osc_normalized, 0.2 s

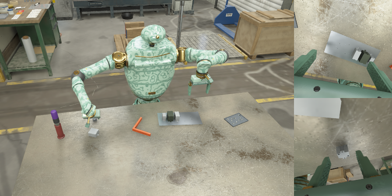R 362 -464 50, -56 5 -83, -10 -100 0, 55. L 512 216 279, 0 0 -100, 0 -100 0, 110. Base. Camera 1582 -351 1090, -79 17 -59, 21 98 1

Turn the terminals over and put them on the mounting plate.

[-0.081, 0.003, -0.110, 0.000, 0.000, 0.000, 0.00, 0.000, 0.000, 0.000, 0.000, 0.000, 0.000, -1.00, 0.000, 0.000, 0.000]
